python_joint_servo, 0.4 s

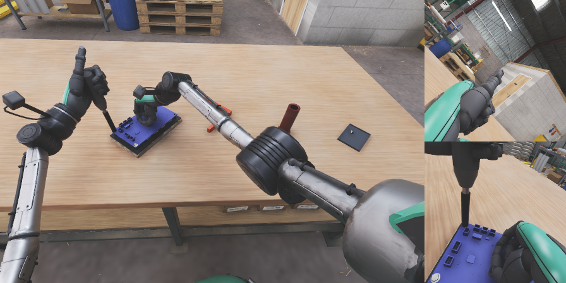R joints 61 -1 -30 43 48 -58 -9, 659 30 32, -17 30 -94, 87 50 0, 0, tips 17 42 106, 19 52 107, 7 45 63, -10 43 56, -22 42 51. L joints 31 5 -4 79 101 -39 0, 652 63 231, 17 -98 13, -96 -20 -18, 0, tips 67 -94 80, 22 -39 74, 5 -34 69, -11 -32 68, -29 -43 74. Torso joints 230. Base. Head -18 42. Camera 141 -25 517, 61 -23 -76, -31 -95 4
right.servo_j([1.056, -0.025, -0.521, 0.747, 0.835, -1.009, -0.163])
right.gripper.move(0.000)
right.move_thumb(0.017, 0.042, 0.106)
right.move_index(0.019, 0.052, 0.107)
right.move_middle(0.007, 0.045, 0.063)
right.move_ring(-0.010, 0.043, 0.056)
right.move_little(-0.022, 0.042, 0.051)
left.servo_j([0.549, 0.090, -0.076, 1.382, 1.768, -0.672, -0.001])
left.gripper.move(0.000)
left.move_thumb(0.067, -0.094, 0.080)
left.move_index(0.022, -0.039, 0.074)
left.move_middle(0.005, -0.034, 0.069)
left.move_ring(-0.011, -0.032, 0.068)
left.move_little(-0.029, -0.043, 0.074)
torso.move(0.230)
base.move(0.000, 0.000, 0.000)
head.move(-0.316, 0.732)

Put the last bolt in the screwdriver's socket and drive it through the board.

right.servo_j([1.051, -0.025, -0.521, 0.742, 0.836, -1.001, -0.169])
right.move_thumb(0.020, 0.057, 0.097)
right.move_index(0.022, 0.039, 0.099)
right.move_ring(-0.011, 0.044, 0.055)
right.move_little(-0.021, 0.041, 0.052)
left.servo_j([0.547, 0.092, -0.080, 1.388, 1.762, -0.665, 0.015])
left.move_thumb(0.065, -0.095, 0.080)
left.move_index(0.022, -0.039, 0.070)
left.move_middle(0.005, -0.035, 0.065)
left.move_ring(-0.011, -0.034, 0.063)
left.move_little(-0.029, -0.043, 0.072)
